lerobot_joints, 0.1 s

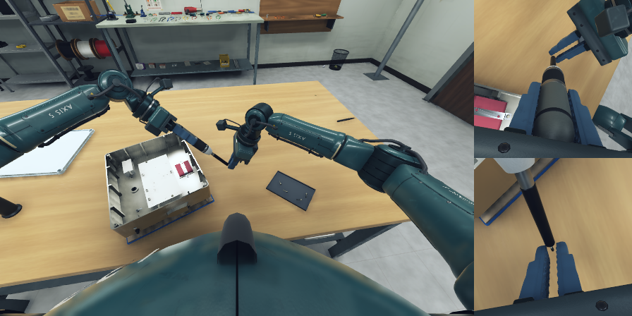R joints 65 18 -74 82 -103 75 -32, 492 18 74, -1 37 -93, 100 1 0, 10. L joints 71 51 -70 96 -71 70 -11, 488 139 193, 1 -65 -76, -76 -50 41, 29. Torso joints 365. Base. Head 0 48. Camera 108 0 531, 67 0 -74, 0 -100 0
{"right_j1.pos": 64.9, "right_j2.pos": 18.3, "right_j3.pos": -74.2, "right_j4.pos": 81.8, "right_j5.pos": -103.0, "right_j6.pos": 74.7, "right_j7.pos": -32.3, "right_grip.pos": 9, "left_j1.pos": 71.5, "left_j2.pos": 51.1, "left_j3.pos": -69.6, "left_j4.pos": 95.7, "left_j5.pos": -70.6, "left_j6.pos": 69.7, "left_j7.pos": -11.5, "left_grip.pos": 27, "t1.pos": 364.8, "forward.pos": 0.0, "left.pos": 0.0, "turn_left.pos": 0.0, "pan.pos": 0.0, "tilt.pos": 48.0}

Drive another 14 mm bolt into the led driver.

{"right_j1.pos": 64.9, "right_j2.pos": 18.4, "right_j3.pos": -74.2, "right_j4.pos": 81.9, "right_j5.pos": -103.0, "right_j6.pos": 74.7, "right_j7.pos": -32.3, "right_grip.pos": 14, "left_j1.pos": 71.5, "left_j2.pos": 51.2, "left_j3.pos": -69.5, "left_j4.pos": 95.8, "left_j5.pos": -70.4, "left_j6.pos": 69.7, "left_j7.pos": -11.5, "left_grip.pos": 14, "t1.pos": 364.9, "forward.pos": -0.1, "left.pos": 0.1, "turn_left.pos": 0.0, "pan.pos": 0.0, "tilt.pos": 48.0}
